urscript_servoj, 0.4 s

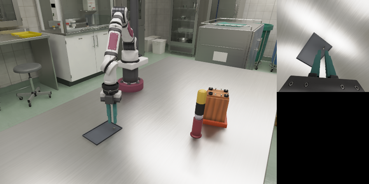R joints 61 49 85 -13 52 -14, 227 -417 50, 2 -3 -100, 87 49 0, 12. Camera 745 -935 530, -53 73 -43, 81 59 0
servoj([1.0712, 0.8481, 1.4906, -0.2355, 0.8995, -0.2476])
rq_move(217)

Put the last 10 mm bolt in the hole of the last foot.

servoj([1.0844, 0.8516, 1.4888, -0.2055, 0.8994, -0.8472])
